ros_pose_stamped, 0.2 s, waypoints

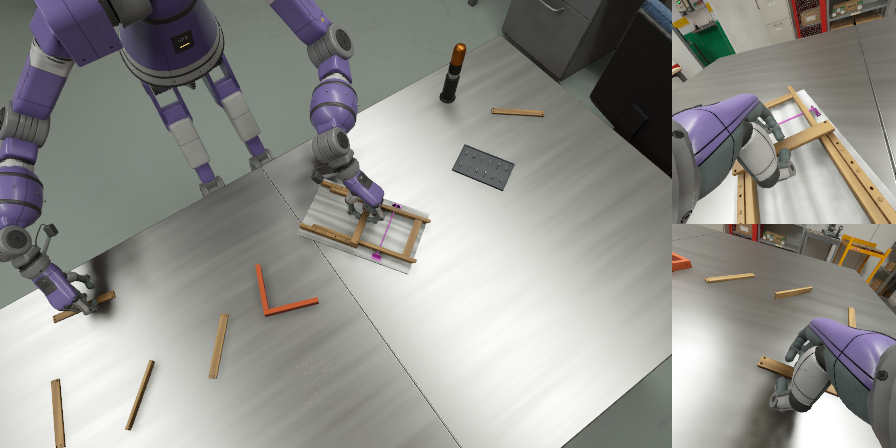R 397 -495 15, 4 34 -94, 99 -15 -1, 16, tips 17 25 107, 17 69 108, 6 44 74, -10 40 66. L 604 162 29, 19 -20 -96, -83 -56 -5, 6, tips 18 -32 106, 18 -61 107, 6 -45 63, -10 -43 56. Base. Camera 1043 -176 1100, -39 23 -89, 55 83 -3
right_pose: {position: {x: 0.3966, y: -0.4953, z: 0.0151}, orientation: {x: -0.746, y: -0.643, z: -0.127, w: 0.119}}
right_gripper: {position: 0.0160}
right_thumb: {thumb_x: 0.0174, thumb_y: 0.0251, thumb_z: 0.1067}
right_index: {index_x: 0.0172, index_y: 0.0686, index_z: 0.1078}
right_middle: {middle_x: 0.0062, middle_y: 0.0437, middle_z: 0.0740}
right_ring: {ring_x: -0.0102, ring_y: 0.0398, ring_z: 0.0663}
left_pose: {position: {x: 0.6042, y: 0.1620, z: 0.0290}, orientation: {x: 0.871, y: -0.470, z: 0.135, w: 0.044}}
left_gripper: {position: 0.0060}
left_thumb: {thumb_x: 0.0178, thumb_y: -0.0322, thumb_z: 0.1064}
left_index: {index_x: 0.0182, index_y: -0.0612, index_z: 0.1074}
left_middle: {middle_x: 0.0064, middle_y: -0.0452, middle_z: 0.0631}
left_ring: {ring_x: -0.0098, ring_y: -0.0430, ring_z: 0.0560}
base: {forward: 0.0000, left: 0.0000, turn_left: 0.000}

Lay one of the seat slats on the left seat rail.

right_pose: {position: {x: 0.3967, y: -0.4953, z: 0.0152}, orientation: {x: -0.747, y: -0.642, z: -0.127, w: 0.118}}
right_gripper: {position: 0.0159}
right_thumb: {thumb_x: 0.0173, thumb_y: 0.0251, thumb_z: 0.1067}
right_index: {index_x: 0.0180, index_y: 0.0689, index_z: 0.1080}
right_middle: {middle_x: 0.0062, middle_y: 0.0437, middle_z: 0.0738}
right_ring: {ring_x: -0.0102, ring_y: 0.0398, ring_z: 0.0664}
left_pose: {position: {x: 0.6045, y: 0.1621, z: 0.0276}, orientation: {x: 0.871, y: -0.470, z: 0.137, w: 0.040}}
left_gripper: {position: 0.0000}
left_thumb: {thumb_x: 0.0182, thumb_y: -0.0365, thumb_z: 0.1044}
left_index: {index_x: 0.0190, index_y: -0.0564, index_z: 0.1043}
left_middle: {middle_x: 0.0064, middle_y: -0.0452, middle_z: 0.0630}
left_ring: {ring_x: -0.0098, ring_y: -0.0430, ring_z: 0.0559}
